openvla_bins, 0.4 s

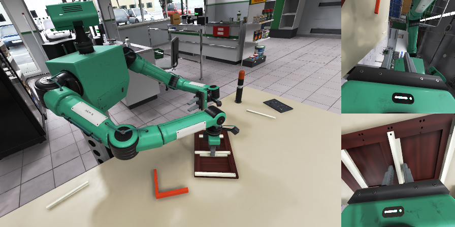R 203 183 807, 10 83 55, -12 56 -82, 25. L 106 -38 909, -75 43 -50, -10 -83 -55, 32. Base. Camera 643, -11 -83 -55

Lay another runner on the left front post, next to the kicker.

112 101 104 127 112 118 129 128 128 128 128 128 128 73 128 128 128
